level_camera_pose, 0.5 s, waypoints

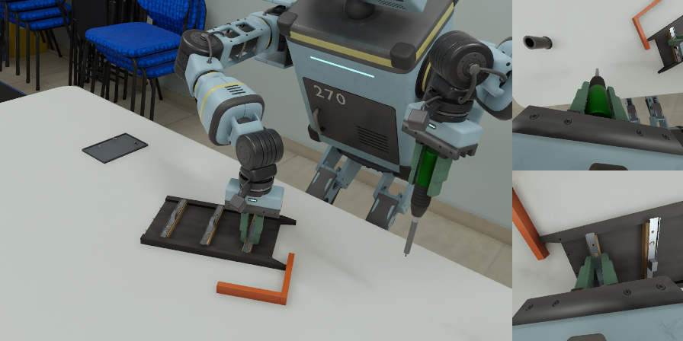R 42 676 896, -1 100 1, -98 -1 19, 15. L 311 430 744, -1 100 -1, -52 0 85, 31. Base. Camera 1461, 4 50 87, 100 -8 0
R510669474499600501402499519015 L578608436499600499448500585031 B500500500

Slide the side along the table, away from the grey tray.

R511669474500600501402500518000 L578607436499600499448500585000
